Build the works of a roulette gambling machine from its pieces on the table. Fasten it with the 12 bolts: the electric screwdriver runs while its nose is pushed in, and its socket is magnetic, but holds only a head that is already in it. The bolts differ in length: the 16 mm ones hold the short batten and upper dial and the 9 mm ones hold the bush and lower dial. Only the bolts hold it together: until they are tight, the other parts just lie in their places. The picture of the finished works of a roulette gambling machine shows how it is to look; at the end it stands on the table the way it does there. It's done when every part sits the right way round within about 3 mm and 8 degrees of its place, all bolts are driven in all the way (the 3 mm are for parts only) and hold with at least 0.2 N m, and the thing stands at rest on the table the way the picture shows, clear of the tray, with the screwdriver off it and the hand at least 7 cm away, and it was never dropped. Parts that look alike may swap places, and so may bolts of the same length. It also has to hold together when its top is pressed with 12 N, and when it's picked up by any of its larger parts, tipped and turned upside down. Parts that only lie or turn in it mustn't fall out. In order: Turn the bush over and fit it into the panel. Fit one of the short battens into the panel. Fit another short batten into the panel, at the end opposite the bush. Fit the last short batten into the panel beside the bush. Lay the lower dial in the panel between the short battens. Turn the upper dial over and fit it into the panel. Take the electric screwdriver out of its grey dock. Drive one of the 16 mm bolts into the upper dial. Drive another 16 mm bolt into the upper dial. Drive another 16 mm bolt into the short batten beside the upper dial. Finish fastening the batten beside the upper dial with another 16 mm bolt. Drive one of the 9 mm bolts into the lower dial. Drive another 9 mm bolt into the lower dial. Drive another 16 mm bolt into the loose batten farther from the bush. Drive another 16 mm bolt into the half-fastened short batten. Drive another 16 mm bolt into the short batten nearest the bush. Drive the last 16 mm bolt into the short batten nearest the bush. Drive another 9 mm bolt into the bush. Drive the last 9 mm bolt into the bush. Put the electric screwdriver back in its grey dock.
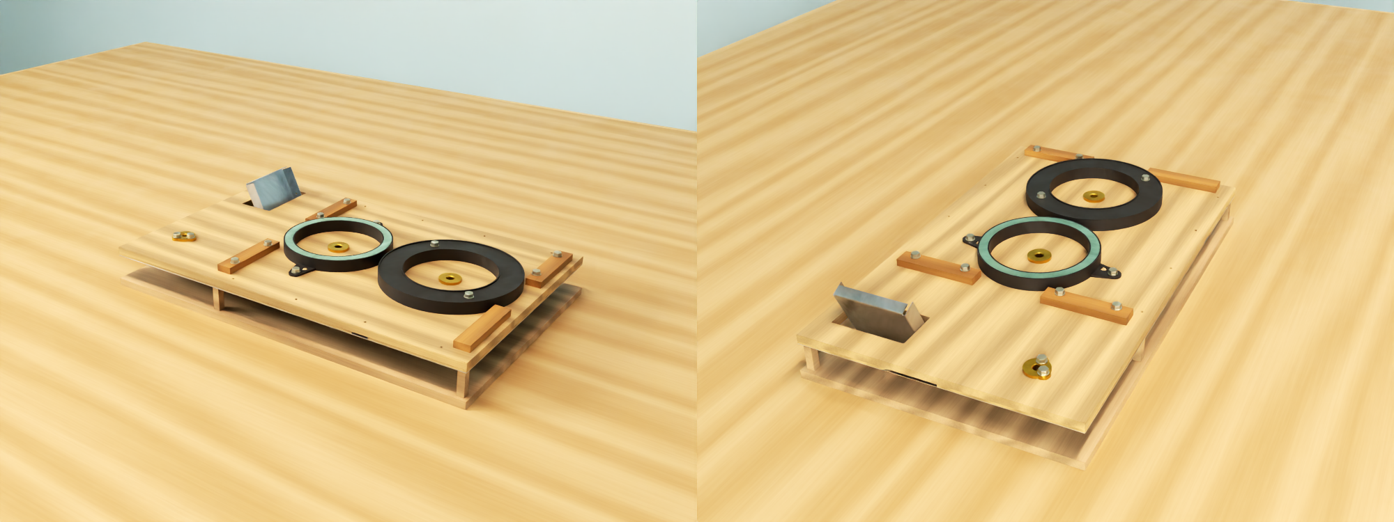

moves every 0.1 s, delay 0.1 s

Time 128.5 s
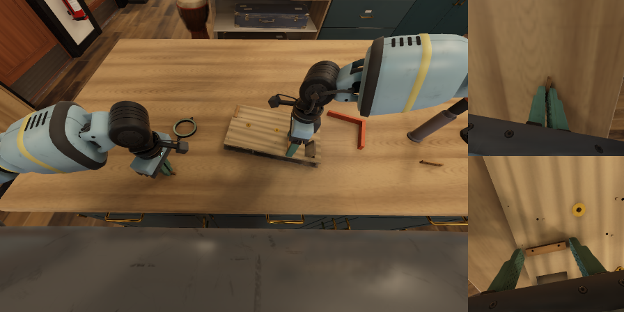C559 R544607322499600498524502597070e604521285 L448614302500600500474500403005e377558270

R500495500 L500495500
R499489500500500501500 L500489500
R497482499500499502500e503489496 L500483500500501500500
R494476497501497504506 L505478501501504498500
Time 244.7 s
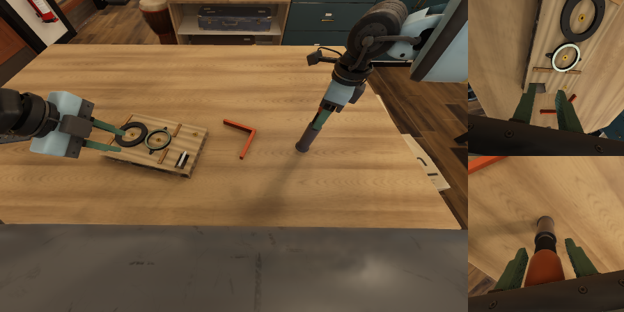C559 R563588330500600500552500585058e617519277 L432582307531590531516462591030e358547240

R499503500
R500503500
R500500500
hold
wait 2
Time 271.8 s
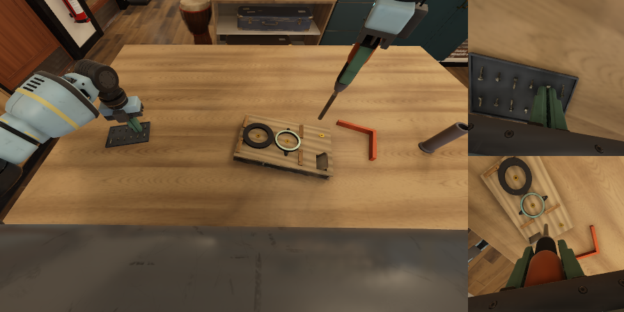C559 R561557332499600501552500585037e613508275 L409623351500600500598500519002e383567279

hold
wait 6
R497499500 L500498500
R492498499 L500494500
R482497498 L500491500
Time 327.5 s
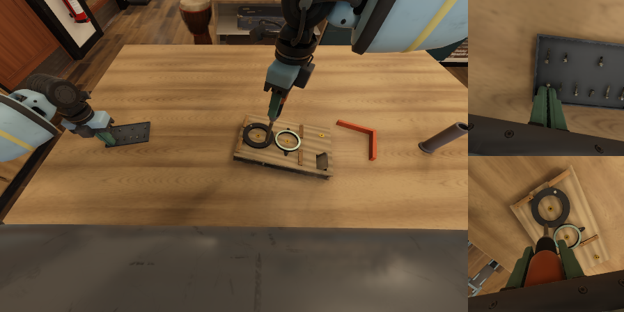C559 R526577328499600501552500585037e594518291 L389623336500600500600500506002e369566262

hold
hold
hold
hold
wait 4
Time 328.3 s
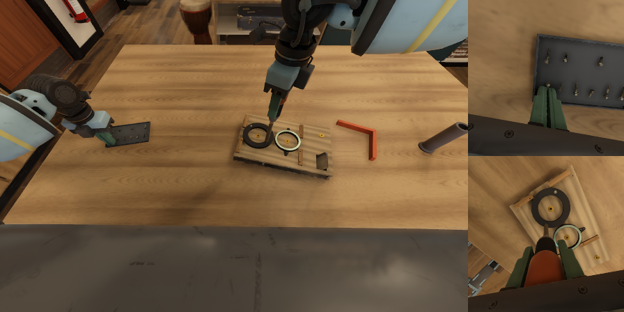C559 R526577328499600501552500585037e594518291 L389623336500600500600500506002e369566262

hold
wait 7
R500499501
R501497502
hold
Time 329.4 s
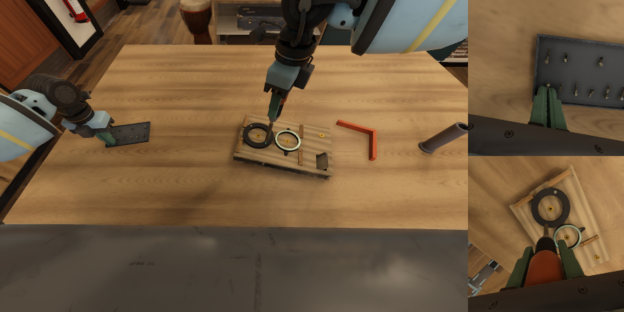C559 R526577328499600500552500585037e594518291 L389623336500600500600500506002e369566262

hold
R500500501
R500502501
R500502500
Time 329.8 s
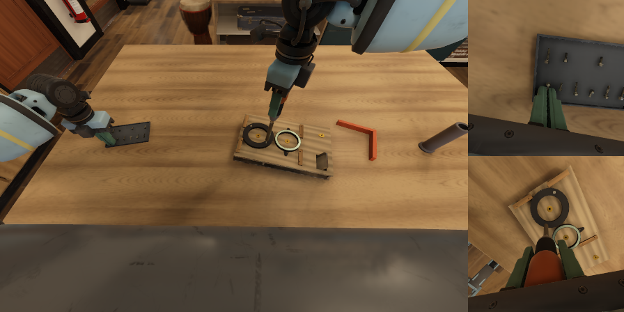C559 R526577329499600500552500585037e594518291 L389623336500600500600500506002e369566262

hold
hold
hold
hold
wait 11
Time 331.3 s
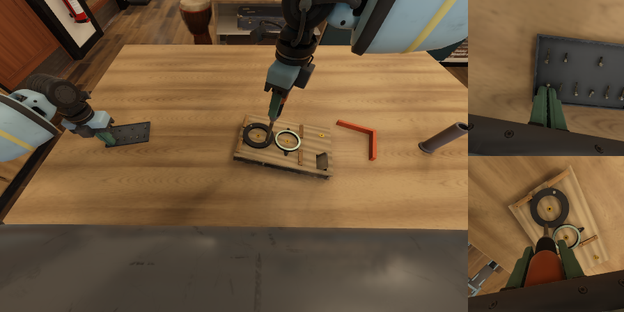C559 R526577329499600501552500585037e594518291 L389623336500600501600500506002e369566262

R500500500
R499498499
R499496498
R499497499
R499500500
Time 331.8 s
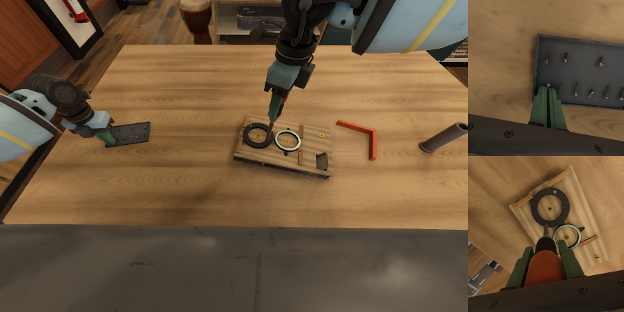C559 R526576328499600500552500585037e594518291 L389623336500600500600500506002e369566262

R500503500
R500503500
hold
hold
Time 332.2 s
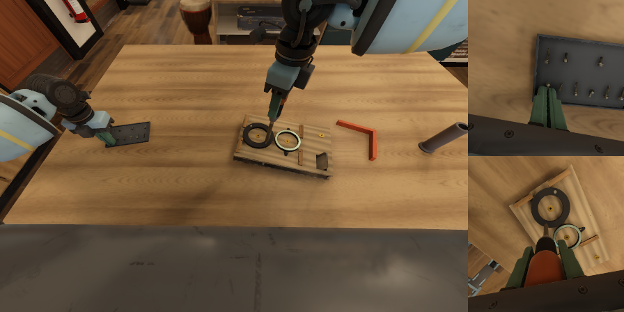C559 R526578328499600501552500585037e594519291 L389623336500600500600500506002e369566262

hold
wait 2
R500501500
R500504500
R500506500
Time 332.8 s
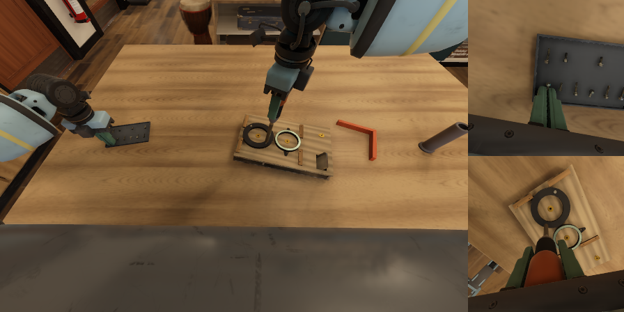C559 R526579328499600501552500585037e594519291 L389623336500600500600500506002e369566262

R499505500
R499505500
R500506500
hold
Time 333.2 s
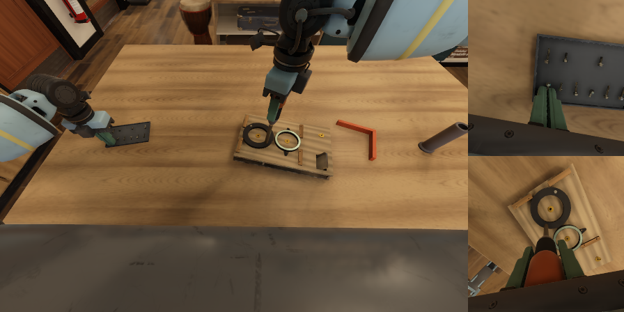C559 R526580328499600501552500585037e594520291 L389623336500600501600500506002e369566262

R500504500
hold
hold
R500505500
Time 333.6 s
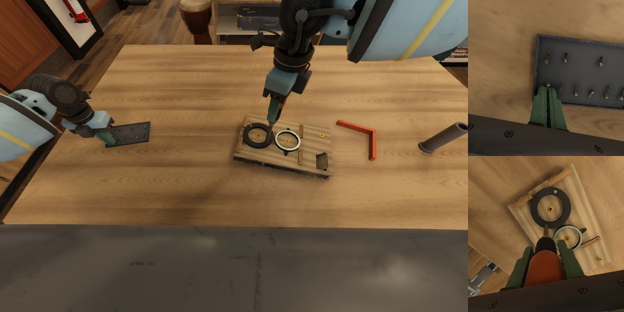C559 R526580328499600501552500585037e594520291 L389623336500600501600500506002e369566262

hold
hold
hold
hold
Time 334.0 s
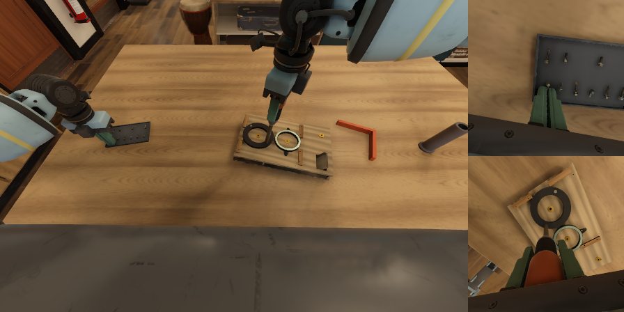C559 R526580328499600501552500585037e594520291 L389623336500600501600500506002e369566262

hold
hold
R500505500
hold
